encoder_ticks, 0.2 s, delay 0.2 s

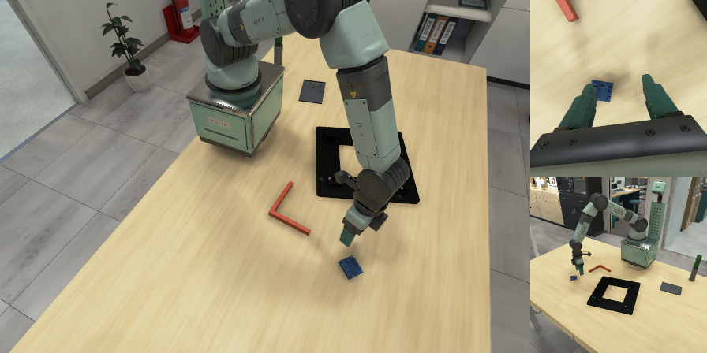R joints 29 53 4 97 -6 30 -1, 454 -258 85, 0 0 -100, 36 93 0, 66. Camera 394 -654 743, -26 55 -79, 91 42 -1
2382,2652,2091,3153,1978,2391,2039,66

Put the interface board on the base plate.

2394,2747,2044,2998,2050,2447,2157,66
